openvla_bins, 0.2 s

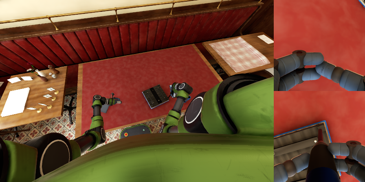R 342 23 901, 1 45 89, 23 87 -44, 19, tips 0 -18 128, 12 19 130, -12 18 129. L -182 99 972, 51 -1 86, 83 28 -49, 0, tips 0 4 129, 12 -3 130, -12 -4 131. Base. Camera 1737, 0 -44 -90

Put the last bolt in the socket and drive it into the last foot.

128 129 130 128 128 128 8 128 128 128 128 128 128 128 128 128 128 128 128 128 128 128 0 128 128 128 128 128 128 128 128 128 128 128 128
